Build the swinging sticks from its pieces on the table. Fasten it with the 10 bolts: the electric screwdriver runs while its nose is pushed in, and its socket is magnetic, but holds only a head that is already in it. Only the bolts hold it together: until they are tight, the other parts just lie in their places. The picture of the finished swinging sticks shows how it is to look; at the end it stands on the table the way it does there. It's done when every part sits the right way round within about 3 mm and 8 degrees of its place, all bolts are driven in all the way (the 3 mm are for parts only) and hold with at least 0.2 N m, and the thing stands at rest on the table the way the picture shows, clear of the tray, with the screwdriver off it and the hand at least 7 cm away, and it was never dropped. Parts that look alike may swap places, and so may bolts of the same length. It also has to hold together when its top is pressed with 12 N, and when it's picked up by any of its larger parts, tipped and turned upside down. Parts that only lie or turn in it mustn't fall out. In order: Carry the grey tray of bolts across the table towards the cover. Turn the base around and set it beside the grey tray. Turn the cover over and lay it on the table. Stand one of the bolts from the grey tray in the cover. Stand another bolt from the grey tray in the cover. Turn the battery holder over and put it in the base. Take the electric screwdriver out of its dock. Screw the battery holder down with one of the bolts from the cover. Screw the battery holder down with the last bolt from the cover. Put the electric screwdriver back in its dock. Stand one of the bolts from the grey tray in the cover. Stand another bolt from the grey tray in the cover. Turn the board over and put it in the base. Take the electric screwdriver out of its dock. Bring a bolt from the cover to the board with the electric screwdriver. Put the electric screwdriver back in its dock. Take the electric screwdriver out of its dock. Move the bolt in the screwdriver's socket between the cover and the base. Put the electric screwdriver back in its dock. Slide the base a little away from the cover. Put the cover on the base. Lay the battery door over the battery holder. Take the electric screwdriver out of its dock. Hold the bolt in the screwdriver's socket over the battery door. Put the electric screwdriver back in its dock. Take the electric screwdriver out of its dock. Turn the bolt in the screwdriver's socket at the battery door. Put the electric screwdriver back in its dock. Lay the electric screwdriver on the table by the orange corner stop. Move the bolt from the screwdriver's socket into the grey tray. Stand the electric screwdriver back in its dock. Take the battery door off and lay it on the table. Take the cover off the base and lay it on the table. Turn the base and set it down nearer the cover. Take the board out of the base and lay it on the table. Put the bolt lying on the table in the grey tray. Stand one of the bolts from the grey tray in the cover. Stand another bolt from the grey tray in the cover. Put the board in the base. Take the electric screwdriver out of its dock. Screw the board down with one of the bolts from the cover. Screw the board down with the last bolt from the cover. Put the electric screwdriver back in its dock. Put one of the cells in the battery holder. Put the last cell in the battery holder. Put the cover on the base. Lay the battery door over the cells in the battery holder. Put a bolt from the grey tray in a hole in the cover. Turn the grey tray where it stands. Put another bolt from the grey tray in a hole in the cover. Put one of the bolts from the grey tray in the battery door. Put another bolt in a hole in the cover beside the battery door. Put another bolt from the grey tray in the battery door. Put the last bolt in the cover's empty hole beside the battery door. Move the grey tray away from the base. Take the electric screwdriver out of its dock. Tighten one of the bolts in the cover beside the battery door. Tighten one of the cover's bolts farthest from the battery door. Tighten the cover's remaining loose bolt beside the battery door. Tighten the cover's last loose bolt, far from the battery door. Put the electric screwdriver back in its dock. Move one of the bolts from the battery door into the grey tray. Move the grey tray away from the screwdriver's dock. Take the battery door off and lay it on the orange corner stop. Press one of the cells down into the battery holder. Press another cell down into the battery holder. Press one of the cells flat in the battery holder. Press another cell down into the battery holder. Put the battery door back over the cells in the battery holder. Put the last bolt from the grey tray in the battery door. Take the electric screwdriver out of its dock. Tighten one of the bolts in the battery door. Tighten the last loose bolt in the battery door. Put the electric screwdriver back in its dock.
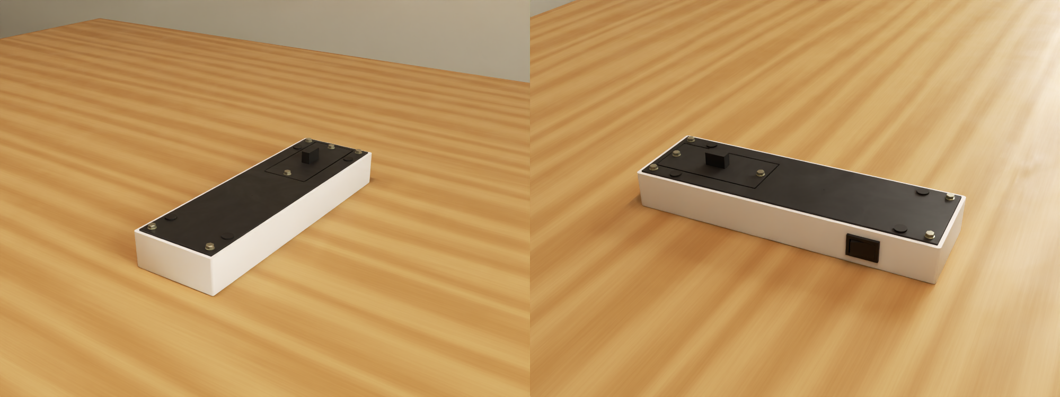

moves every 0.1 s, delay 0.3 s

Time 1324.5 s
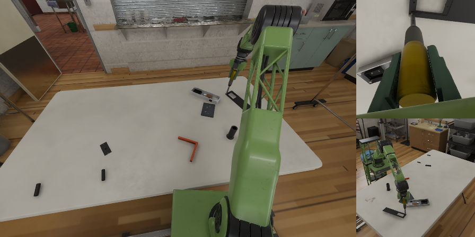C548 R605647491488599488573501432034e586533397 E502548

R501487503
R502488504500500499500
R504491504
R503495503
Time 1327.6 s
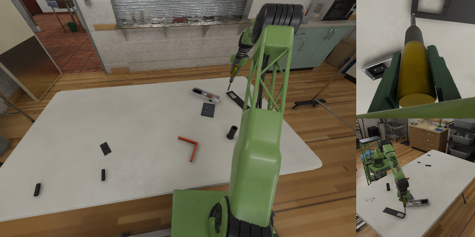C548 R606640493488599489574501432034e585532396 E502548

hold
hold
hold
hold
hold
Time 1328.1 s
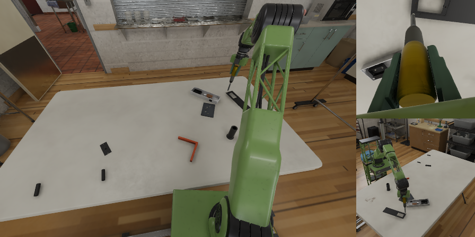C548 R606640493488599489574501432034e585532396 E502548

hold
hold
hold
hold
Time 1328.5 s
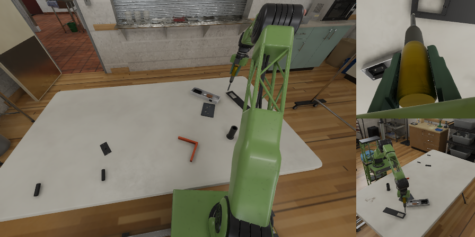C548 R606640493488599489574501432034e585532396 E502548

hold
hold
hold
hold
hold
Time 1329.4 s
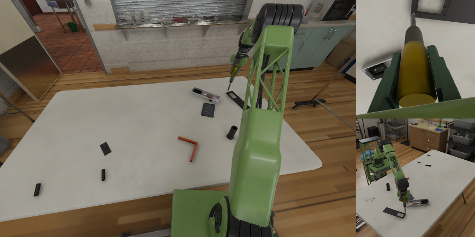C548 R606640493488599489574501432034e585532396 E502548

hold
hold
hold
hold
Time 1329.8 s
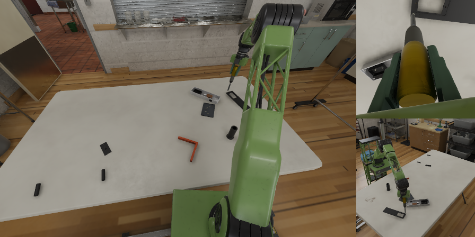C548 R606640493488599489574501432034e585532396 E502548

hold
hold
hold
hold
hold
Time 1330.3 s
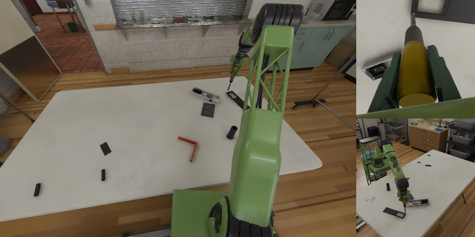C548 R606640493488599489574501432034e585532396 E502548

hold
hold
hold
hold
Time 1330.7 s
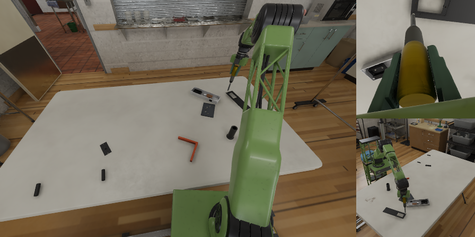C548 R606640493488599489574501432034e585532396 E502548

hold
hold
hold
hold
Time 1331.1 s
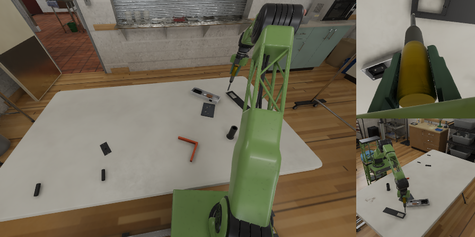C548 R606640493488599489574501432034e585532396 E502548

hold
hold
hold
hold
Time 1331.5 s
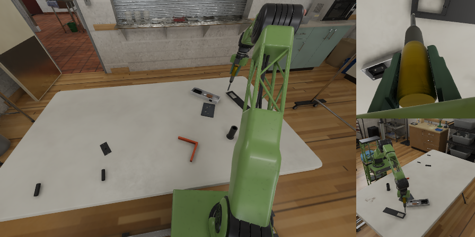C548 R606640493488599489574501432034e585532396 E502548

hold
hold
hold
hold
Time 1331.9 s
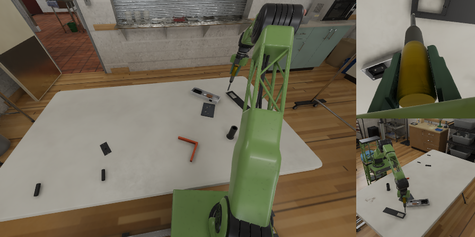C548 R606640493488599489574501432034e585532396 E502548

hold
hold
hold
hold
hold
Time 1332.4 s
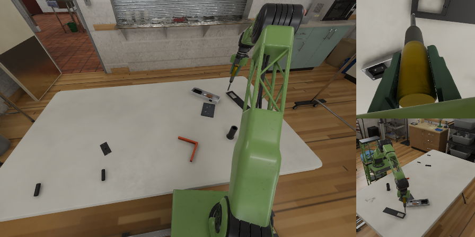C548 R606640493488599489574501432034e585532396 E502548

hold
hold
hold
hold
hold
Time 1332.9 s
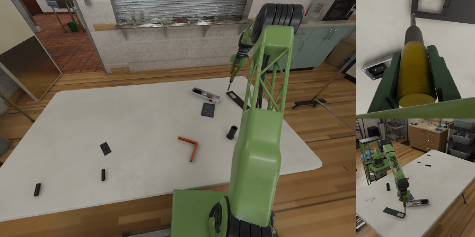C548 R606640493488599489574501432034e585532396 E502548

hold
hold
hold
hold
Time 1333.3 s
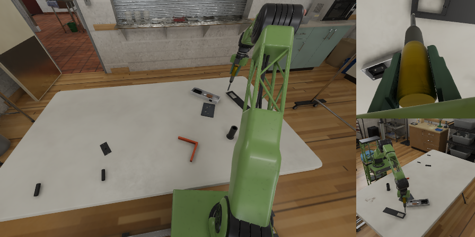C548 R606640493488599489574501432034e585532396 E502548

hold
hold
hold
hold
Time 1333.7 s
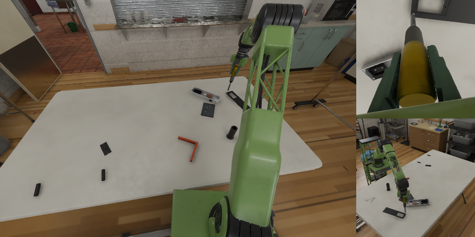C548 R606640493488599489574501432034e585532396 E502548

hold
hold
hold
hold
hold
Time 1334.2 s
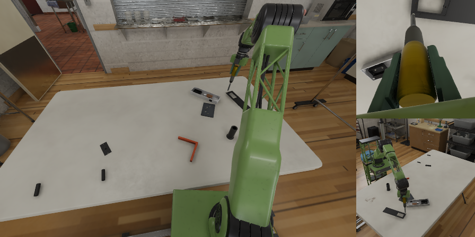C548 R606640493488599489574501432034e585532396 E502548

hold
hold
hold
hold
hold
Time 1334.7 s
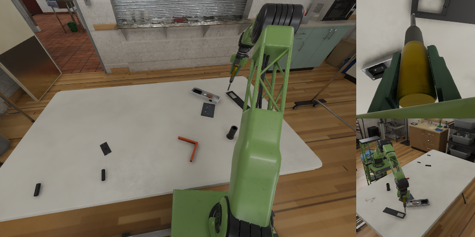C548 R606640493488599489574501432034e585532396 E502548

hold
hold
hold
hold
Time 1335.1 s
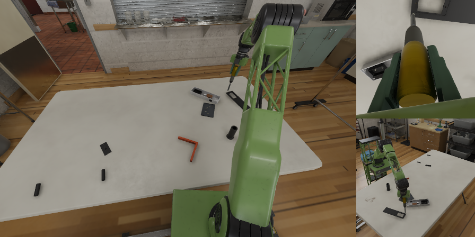C548 R606640493488599489574501432034e585532396 E502548

hold
hold
hold
hold
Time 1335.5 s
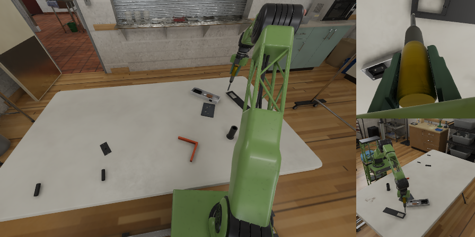C548 R606640493488599489574501432034e585532396 E502548

hold
hold
R496498499500499500500
R487498498500497500500
R476497496500495500500
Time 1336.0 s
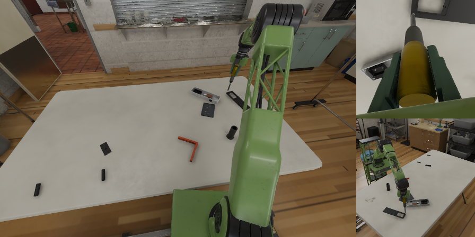C548 R606640493488599489574501432034e585532396 E502548

R466497493500493500500
R460497491500492500500
R456496491500491500500
R455495490500490500500
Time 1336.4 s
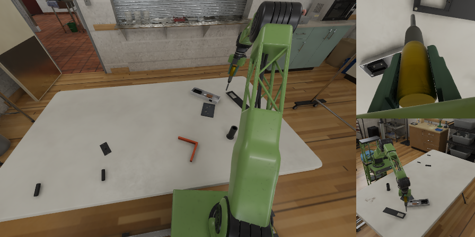C548 R601640492489599488576501435034e582530396 E502548

R453495490500490500500
R454495491500491500500
R458497492499492500500
R466499493499493500500
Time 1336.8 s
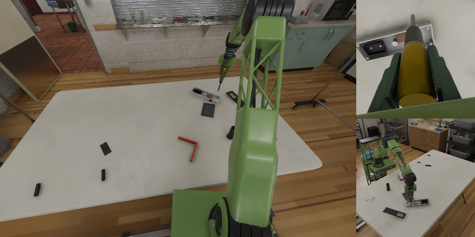C548 R582639488491599487585501447034e570524393 E502548

R476499495500495501500
R485498497500497501500
R492499499
hold
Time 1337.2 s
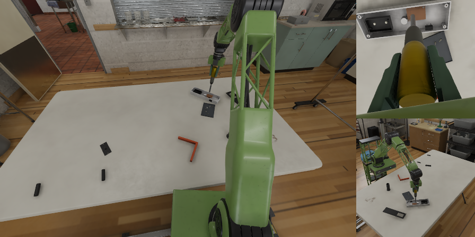C548 R563638484493599485591500458034e559520391 E502548

hold
R500498500
hold
hold
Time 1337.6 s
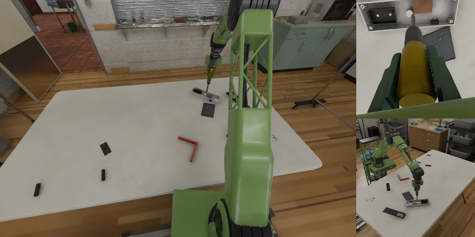C548 R559638483493599485592501460034e557519391 E502548

hold
hold
hold
hold
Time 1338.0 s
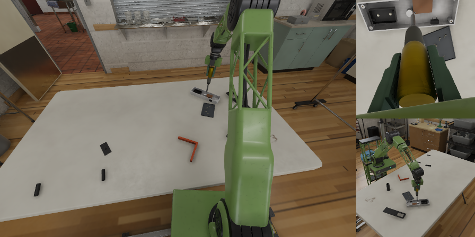C548 R559638483493599485592501460034e557519390 E502548

hold
hold
hold
hold
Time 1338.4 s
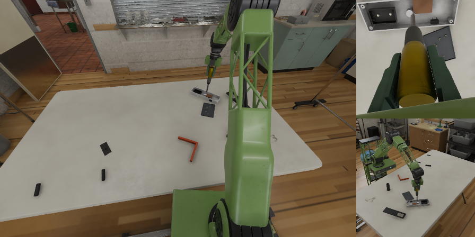C548 R559638483493599485592501460034e557519390 E502548

hold
hold
hold
hold
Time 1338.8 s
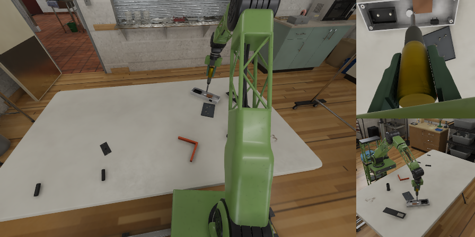C548 R559638483493599485592501460034e557519391 E502548

hold
hold
hold
hold
hold
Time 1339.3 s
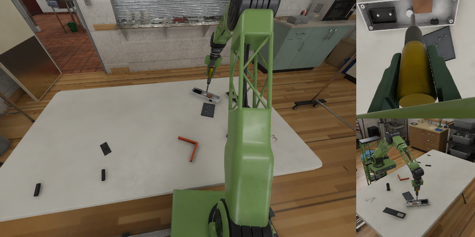C548 R559638483493599485592501460034e557519391 E502548

hold
hold
hold
hold
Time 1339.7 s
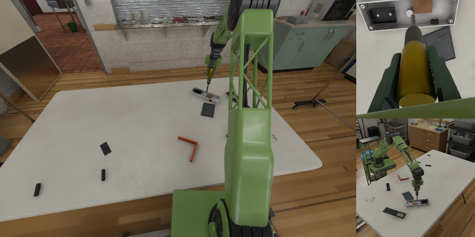C548 R559638483493599485592501460034e557519391 E502548

hold
hold
hold
hold
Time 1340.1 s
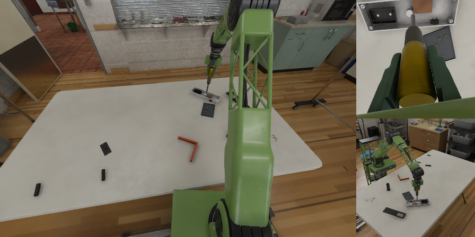C548 R559638483493599485592501460034e557519391 E502548

hold
hold
hold
hold
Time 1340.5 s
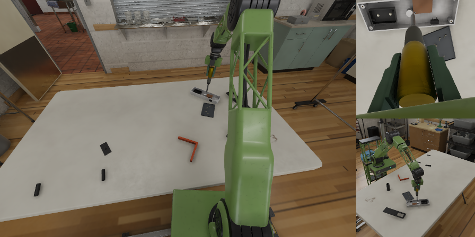C548 R559638483493599485592501460034e557519391 E502548

hold
hold
hold
hold
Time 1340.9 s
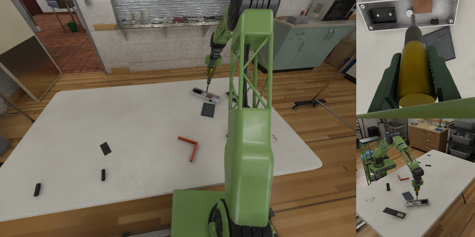C548 R559638483493599485592501460034e557519391 E502548

hold
hold
hold
hold
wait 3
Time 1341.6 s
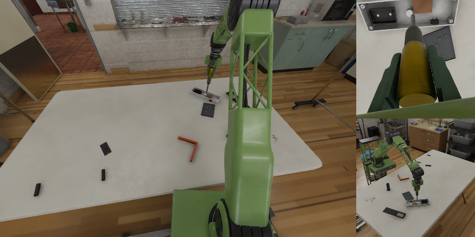C548 R559638483493599485592501460034e557519391 E502548

hold
hold
hold
hold
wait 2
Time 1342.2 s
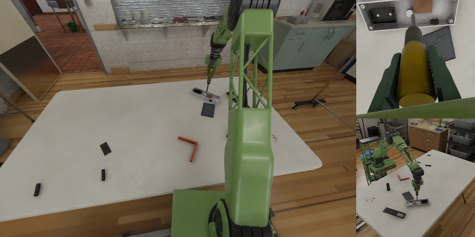C548 R559638483493599485592501460034e557519391 E502548

hold
hold
hold
hold
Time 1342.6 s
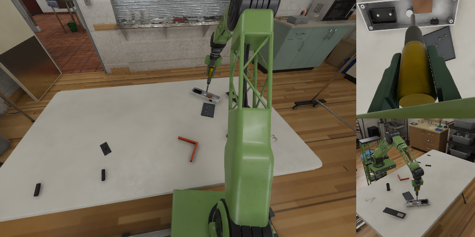C548 R559638483493599485592501460034e557519391 E502548

hold
hold
hold
hold
